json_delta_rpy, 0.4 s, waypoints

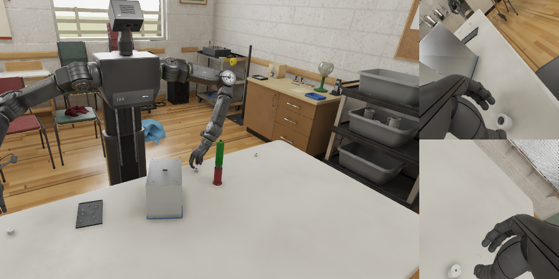R 345 -560 122, 0 0 -100, 100 0 0, 26, tips 12 20 105, 20 59 105, 6 59 105, -8 34 56, -18 33 50. L 300 248 43, 0 0 -100, -19 98 0, 38, tips 12 -14 104, 20 -64 105, 5 -65 105, -8 -33 55, -18 -33 50. Base. Camera 1346 -381 791, -75 50 -44, 53 84 5

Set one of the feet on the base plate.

{"right": {"position": {"x": 0.0, "y": -0.1, "z": -0.1}, "rotation": {"roll": 0.0, "pitch": -0.1, "yaw": 0.1}, "thumb": {"thumb_x": 0.0, "thumb_y": 0.1, "thumb_z": 0.0}, "index": {"index_x": 0.0, "index_y": 0.8, "index_z": 0.0}, "ring": {"ring_x": 0.0, "ring_y": 0.0, "ring_z": 0.1}, "little": {"little_x": 0.0, "little_y": 0.0, "little_z": 0.1}}, "left": {"position": {"x": -0.2, "y": -0.1, "z": -26.0}, "thumb": {"thumb_x": 0.1, "thumb_y": -0.1, "thumb_z": 0.0}, "index": {"index_x": 0.2, "index_y": -0.1, "index_z": -0.2}, "middle": {"middle_x": -0.1, "middle_y": -0.2, "middle_z": -0.6}, "ring": {"ring_x": 0.0, "ring_y": 0.0, "ring_z": 0.4}, "little": {"little_x": 0.1, "little_y": 0.0, "little_z": 0.0}}, "base": {"forward": 0.0, "left": -0.1, "turn_left": 0.0}}
